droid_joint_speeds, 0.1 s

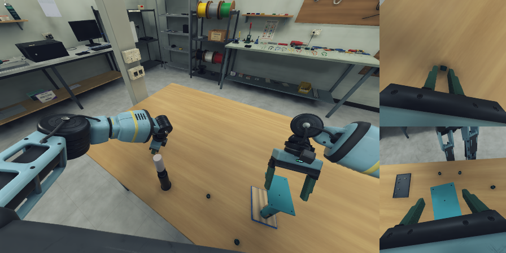R joints 94 56 -80 105 -67 107 -115, 356 -274 180, -60 12 -79, 21 98 -1, 92. L joints 102 23 -110 69 -105 80 -39, 571 250 22, 0 37 -93, 100 -1 0, 26. Torso joints 443. Base. Camera 175 9 601, 72 8 -69, 11 -99 0

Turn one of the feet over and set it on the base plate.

[0.00, 0.00, 0.00, 0.00, 0.00, 0.00, 0.00, 0.17, -0.03, -0.01, -0.01, -0.02, -0.02, -0.03, 0.01, 0.77, 0.000, 0.000, 0.000, 0.00]
